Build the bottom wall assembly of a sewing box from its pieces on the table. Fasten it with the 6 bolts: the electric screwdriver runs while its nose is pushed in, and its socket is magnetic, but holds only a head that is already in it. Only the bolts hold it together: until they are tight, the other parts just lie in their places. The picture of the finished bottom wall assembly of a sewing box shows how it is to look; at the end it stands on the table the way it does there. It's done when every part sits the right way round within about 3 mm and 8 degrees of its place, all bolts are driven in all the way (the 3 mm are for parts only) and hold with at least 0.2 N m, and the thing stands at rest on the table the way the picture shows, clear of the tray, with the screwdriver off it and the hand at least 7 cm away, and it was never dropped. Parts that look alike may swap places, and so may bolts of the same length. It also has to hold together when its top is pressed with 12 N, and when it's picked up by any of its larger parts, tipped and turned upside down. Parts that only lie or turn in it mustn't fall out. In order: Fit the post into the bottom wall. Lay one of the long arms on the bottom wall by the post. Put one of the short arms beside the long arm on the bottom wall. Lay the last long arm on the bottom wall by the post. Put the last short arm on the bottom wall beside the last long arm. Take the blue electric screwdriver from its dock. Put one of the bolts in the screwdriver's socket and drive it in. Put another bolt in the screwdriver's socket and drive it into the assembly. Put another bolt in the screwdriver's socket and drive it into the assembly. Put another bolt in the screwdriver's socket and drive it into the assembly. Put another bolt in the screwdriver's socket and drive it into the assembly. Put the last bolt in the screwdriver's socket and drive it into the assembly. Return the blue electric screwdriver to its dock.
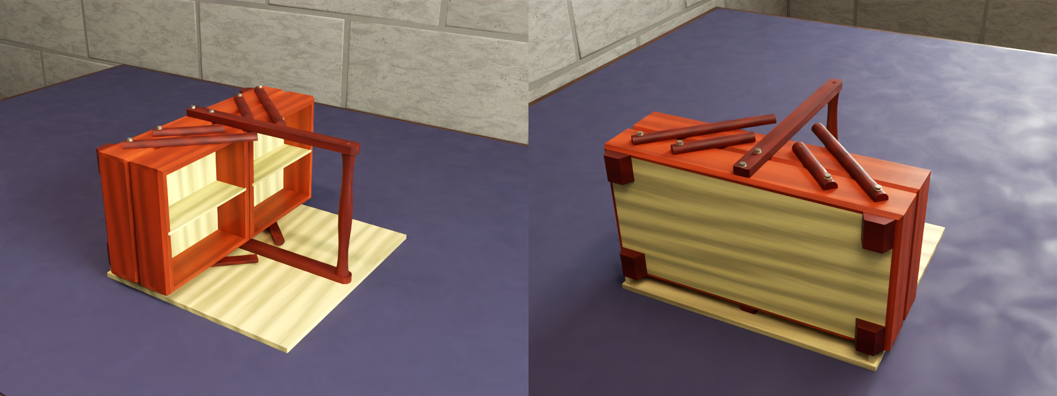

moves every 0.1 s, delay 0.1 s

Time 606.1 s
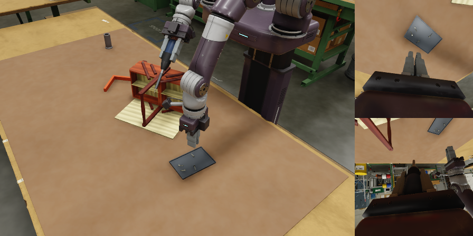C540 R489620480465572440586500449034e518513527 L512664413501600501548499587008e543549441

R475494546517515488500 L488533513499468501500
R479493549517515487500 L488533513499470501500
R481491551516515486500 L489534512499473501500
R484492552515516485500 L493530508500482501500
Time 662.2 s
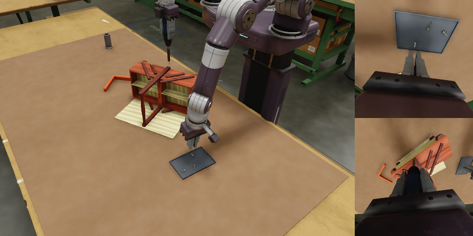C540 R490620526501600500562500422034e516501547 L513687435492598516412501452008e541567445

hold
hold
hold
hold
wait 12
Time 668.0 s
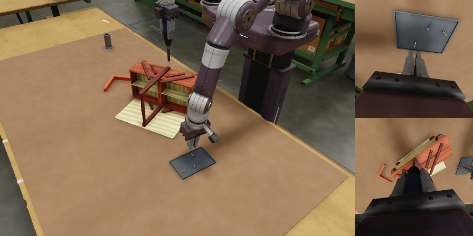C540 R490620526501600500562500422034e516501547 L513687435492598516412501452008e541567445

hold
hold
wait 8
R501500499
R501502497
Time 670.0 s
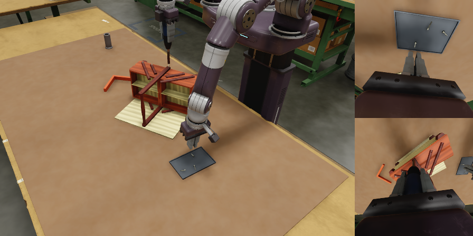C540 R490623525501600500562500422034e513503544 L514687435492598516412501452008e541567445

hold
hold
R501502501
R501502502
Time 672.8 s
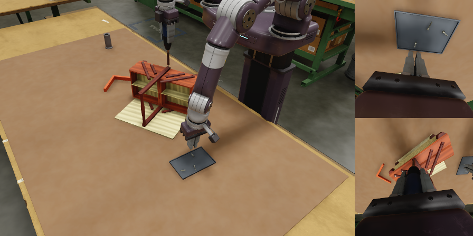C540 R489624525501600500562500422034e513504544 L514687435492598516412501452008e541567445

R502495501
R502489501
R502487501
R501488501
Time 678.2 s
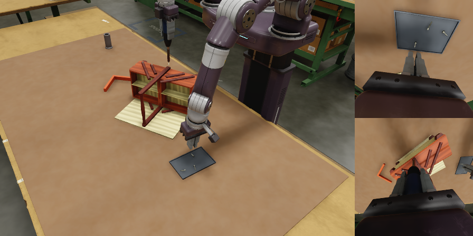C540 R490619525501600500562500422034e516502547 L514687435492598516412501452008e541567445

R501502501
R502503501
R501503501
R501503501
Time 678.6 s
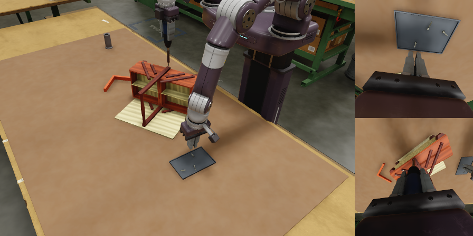C540 R490621525500600500563500422034e516502546 L514687435492598516412501452008e541567445

R501502501
R501502501
R501503501
hold
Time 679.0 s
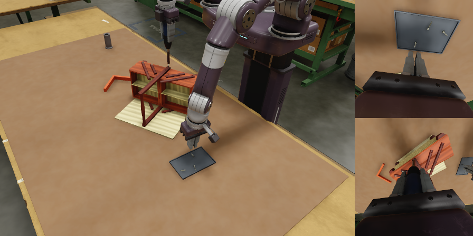C540 R490622525500600500563500422034e515503545 L514687435492598516412501452008e541567445

hold
hold
hold
R501502501
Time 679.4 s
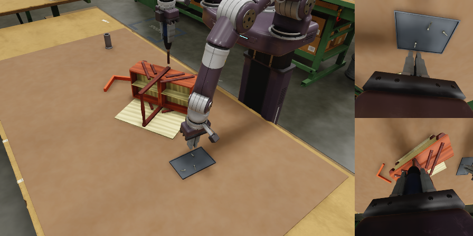C540 R490623525500600500563500422034e514503545 L514687435492598516412501452008e541567445

hold
R501502501
hold
hold
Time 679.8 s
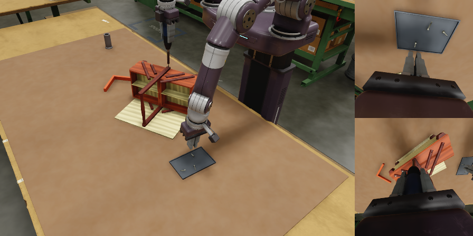C540 R489623525500600500563500422034e514503545 L514687435492598516412501452008e541567445

R501500501
R502500501
R502501501
R501502501
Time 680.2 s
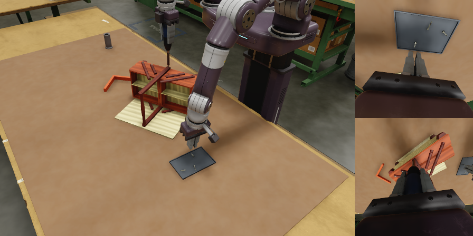C540 R490624525500600500563500422034e514504544 L513687435492598516412501452008e541567445

R501502501
hold
hold
hold
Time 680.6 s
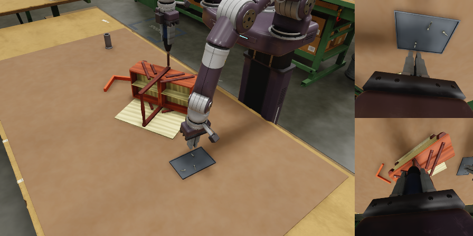C540 R490625524500600500563500422034e513504544 L514687435492598516412501452008e541567445

hold
R501502502e500504501
hold
L501503501
L500508500
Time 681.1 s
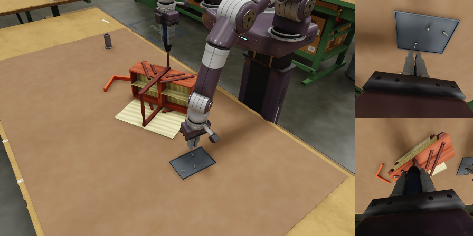C540 R489625524500600500563500422034e514505545 L514687435492598516412501452008e542568445

R502502501 L500513500
R502503501 L500515500
L501515500
L501512500
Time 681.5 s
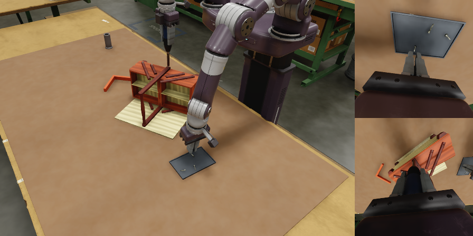C540 R489625524500600500563500422034e514505544 L513694435493598516412501452008e541574444

L500509501
L500506501
R501502502 L500503501
L500500500
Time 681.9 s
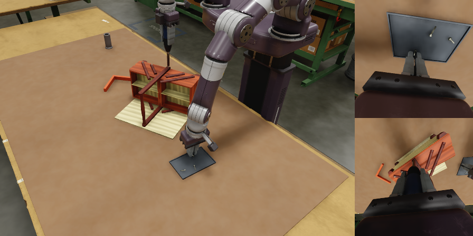C540 R489625524500600500563500422034e514505544 L513697435492598516412501452008e541577445

R502503502
hold
hold
hold
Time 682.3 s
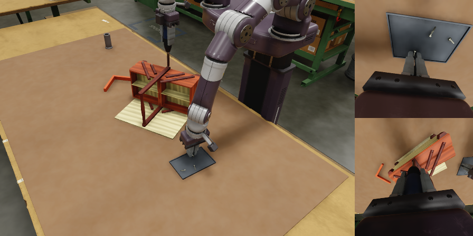C540 R490625524500600500563500422034e513505544 L513697435492598516412501452008e541577445

L500499501500501501503
L500499501500501501503
L502499499499500500503
R501503502 L503499497497500498503
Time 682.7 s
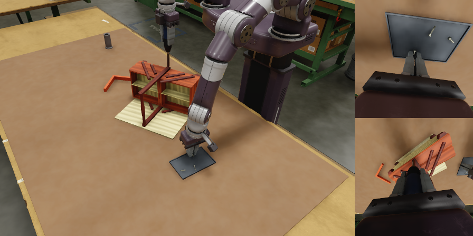C540 R489626524500600500563500422034e513505544 L513697435492598516412500453008e541577445

L505500495493500496503
L505501495488500493496
L503501496488500494500
hold
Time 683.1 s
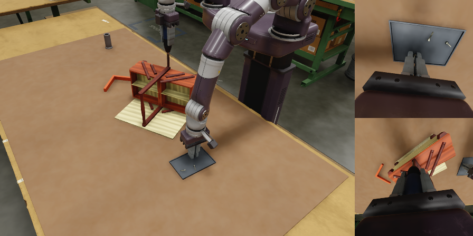C540 R489626524500600500563500422034e513506544 L515697432499600502412500453007e538576447

L501500500498500499500
R502502501
L501500501500500500497
hold
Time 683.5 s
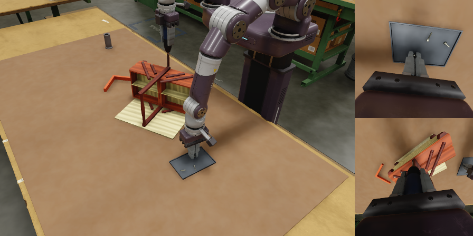C540 R489626524500600500563500422034e513506544 L515697432500600500412500453006e537576448

hold
R502503502
hold
hold
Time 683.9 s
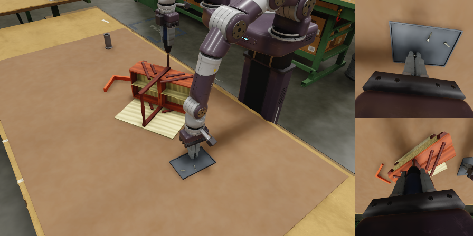C540 R490626524500600500563500422034e513506544 L515697432500600500412500453006e537576448

hold
hold
L500501501
hold
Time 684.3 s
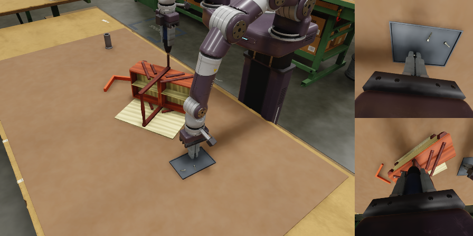C540 R490626524500600500563500422034e513506544 L515697432500600500412500453006e537576448

hold
R501503502
hold
hold
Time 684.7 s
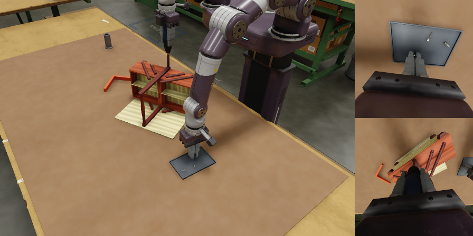C540 R489627524500600500563500422034e513506544 L515697432500600500412500453006e537576448

hold
hold
L500499501
L500498501
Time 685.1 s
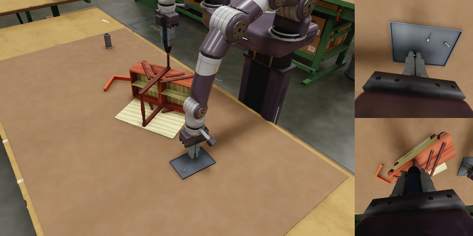C540 R489627524500600500563500422034e513506544 L515697432500600500412500453006e537576448

R502502502
R502502502
hold
hold
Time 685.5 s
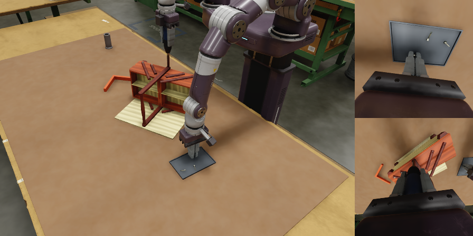C540 R489627524500600500563500422034e513506544 L515697432500600500412500453006e537575448

hold
R501503502
hold
hold
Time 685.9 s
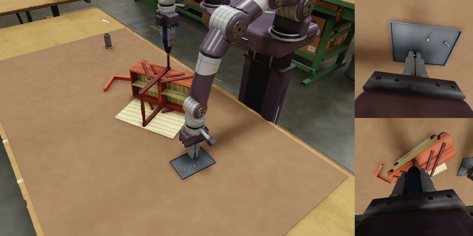C540 R490627524500600500563500422034e512506543 L515697432500600500412500453006e537575448

hold
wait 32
R501501502
R501498502
R501495502
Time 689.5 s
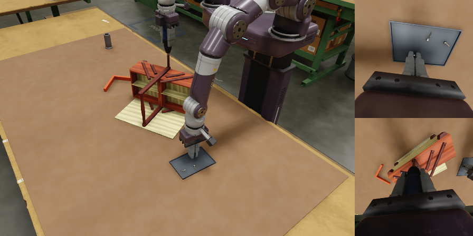C540 R490627524500600500563500422034e512506543 L515697432500600500412500453006e537575448

hold
hold
hold
hold
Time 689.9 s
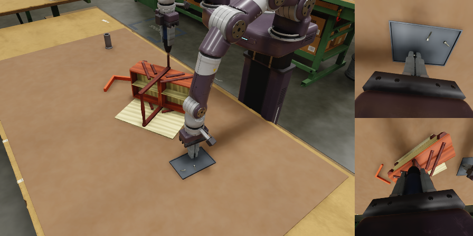C540 R490626524500600500563500422034e513506544 L515697432500600500412500453006e537575448

hold
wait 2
L501499500
hold
hold
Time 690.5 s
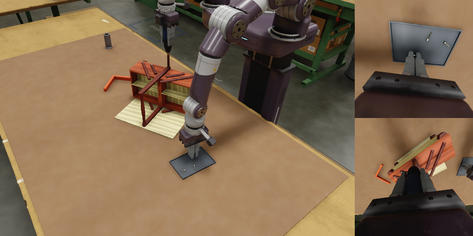C540 R490626525500600500563499422034e513506544 L515697432500600500412500453006e537575448

hold
hold
hold
hold
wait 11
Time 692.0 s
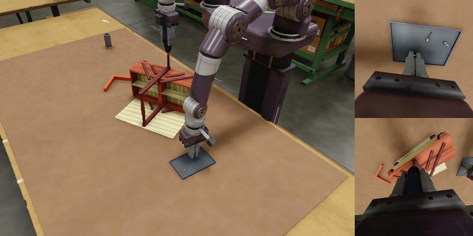C540 R490626525500600500563500422034e513506544 L515697432500600500412500453006e537575448

hold
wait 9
L501498500
L502498499
L503498497
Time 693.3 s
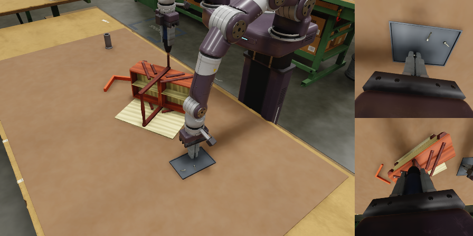C540 R490626525500600500563500422034e513506544 L515697432500600500412500453006e537575448

L504499495
L504499494
L504500495
L503500497
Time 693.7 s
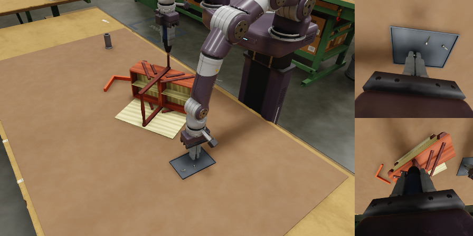C540 R490626524500600500563500422034e513506544 L516697429500600500412500453006e539575446

hold
L501499500499500500505
hold
L500499501
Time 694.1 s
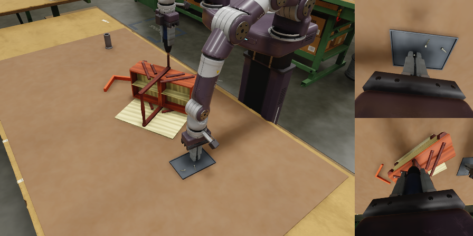C540 R490626525500600500563500422034e513506544 L517697429500600500412500453011e539575446

hold
hold
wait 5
L501496501
L501490501
